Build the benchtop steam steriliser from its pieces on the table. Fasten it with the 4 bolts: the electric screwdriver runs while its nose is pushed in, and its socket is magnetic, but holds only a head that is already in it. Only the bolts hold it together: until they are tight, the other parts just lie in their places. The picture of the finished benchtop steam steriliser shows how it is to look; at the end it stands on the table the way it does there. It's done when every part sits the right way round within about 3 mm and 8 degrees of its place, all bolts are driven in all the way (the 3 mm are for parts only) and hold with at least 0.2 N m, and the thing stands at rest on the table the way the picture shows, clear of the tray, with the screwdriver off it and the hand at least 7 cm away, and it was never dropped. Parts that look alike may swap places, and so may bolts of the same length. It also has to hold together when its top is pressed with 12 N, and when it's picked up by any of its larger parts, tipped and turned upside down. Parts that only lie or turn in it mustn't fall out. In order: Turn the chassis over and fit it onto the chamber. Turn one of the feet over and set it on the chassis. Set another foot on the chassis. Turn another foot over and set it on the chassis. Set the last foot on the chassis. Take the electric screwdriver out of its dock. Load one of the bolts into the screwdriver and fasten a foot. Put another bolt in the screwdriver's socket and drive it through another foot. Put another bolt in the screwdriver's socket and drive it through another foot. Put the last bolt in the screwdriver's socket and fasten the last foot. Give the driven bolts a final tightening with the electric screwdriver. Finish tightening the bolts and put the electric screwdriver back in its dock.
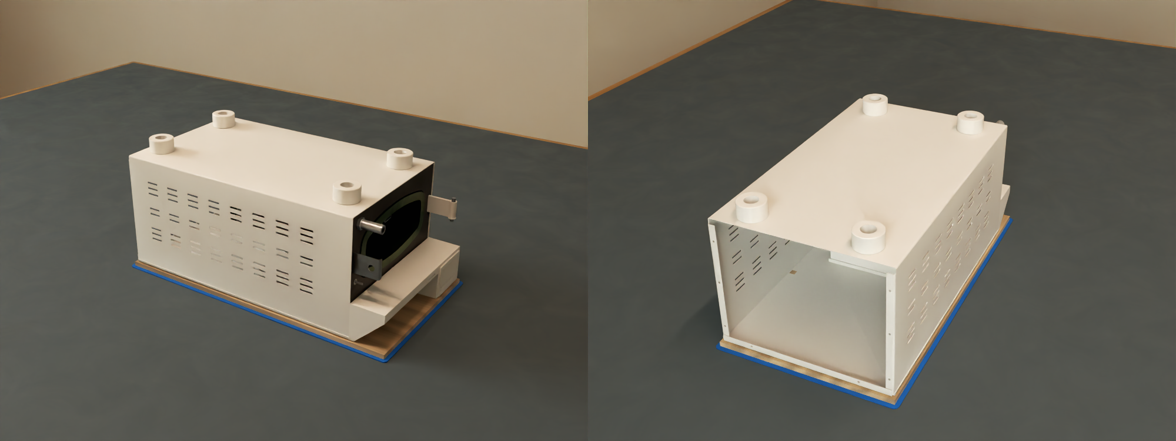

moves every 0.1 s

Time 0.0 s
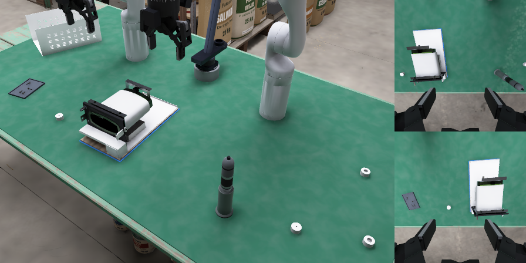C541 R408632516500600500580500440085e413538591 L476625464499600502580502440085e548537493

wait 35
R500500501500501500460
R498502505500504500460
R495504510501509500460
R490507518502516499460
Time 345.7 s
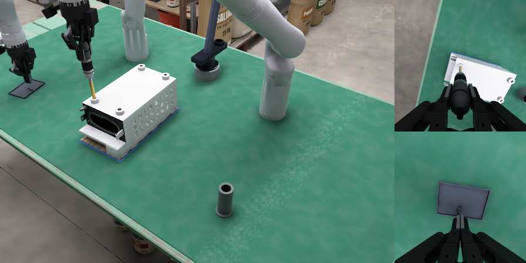C541 R336699545500600500525500597000e381557569 L417636483499600499529502596029e495567478

hold
hold
hold
hold
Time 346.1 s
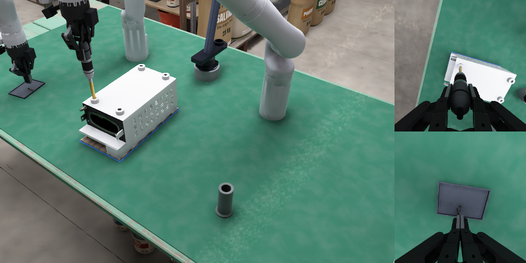C541 R336699545500600500525500597000e381557569 L417636483499600499529502596029e495567478

hold
hold
hold
hold
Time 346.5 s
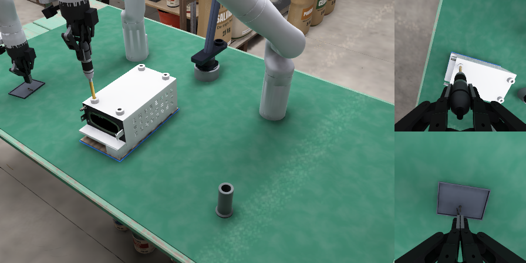C541 R336699545500600500525500597000e381557569 L417636483499600499529502596029e495567478

hold
hold
hold
hold
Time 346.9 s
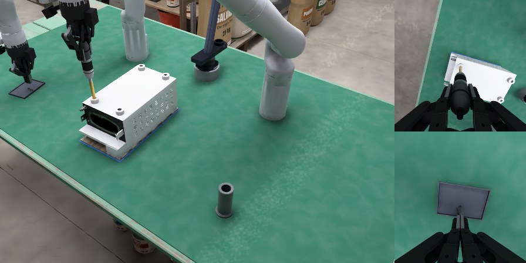C541 R336699545500600500525500597000e381557569 L417636483499600499529502596029e495567478

hold
hold
hold
hold
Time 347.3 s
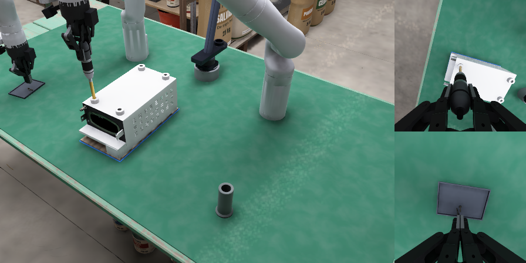C541 R336699545500600500525500597000e381557569 L417636483499600499529502596029e495567478

hold
hold
hold
hold
